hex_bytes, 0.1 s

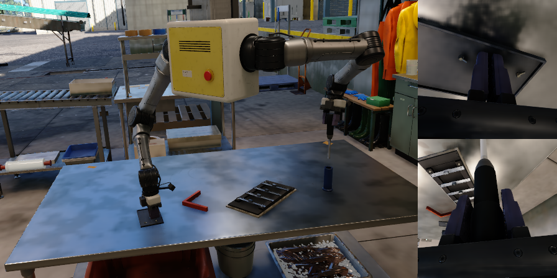R 516 489 1680, -18 97 -19, 72 0 -70, 34. L -273 803 1482, 5 100 2, 43 0 -91, 4. Base. Camera 819, -2 31 95, 100 5 0

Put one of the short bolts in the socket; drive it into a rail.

800800800800800800FEF800800800800800800FC5800800800
